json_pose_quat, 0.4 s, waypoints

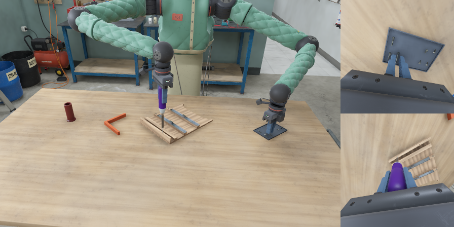R 814 -54 224, 1 -2 -100, -86 -51 0, 33. L 729 471 28, -1 0 -100, -67 74 0, 11. Base. Camera 1798 81 760, -85 -9 -53, -10 99 0
{"right": {"position": [0.814, -0.054, 0.224], "rotation": [0.006, 0.868, -0.496, 0.011], "gripper": 0.033}, "left": {"position": [0.729, 0.471, 0.028], "rotation": [0.004, 0.357, -0.934, 0.000], "gripper": 0.011}, "base": [0.000, 0.000, 0.000]}

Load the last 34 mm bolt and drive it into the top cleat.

{"right": {"position": [0.814, -0.054, 0.214], "gripper": 0.000}, "left": {"position": [0.728, 0.471, 0.028]}}
